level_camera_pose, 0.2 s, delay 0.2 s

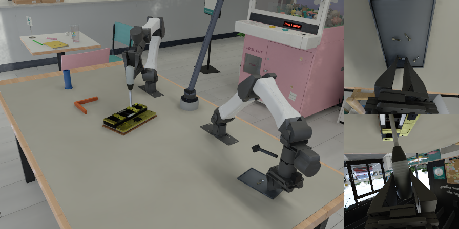R -185 519 1408, -22 49 -84, 97 0 -25, 37. L 371 707 851, -1 100 -1, 88 1 48, 18. Camera 723, 1 45 89, 100 -3 0
R454630602478549416597500475037 L593677463499600499588501548018

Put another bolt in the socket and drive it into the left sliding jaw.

R454630602478549416597500475027 L592677462498600499588502547031
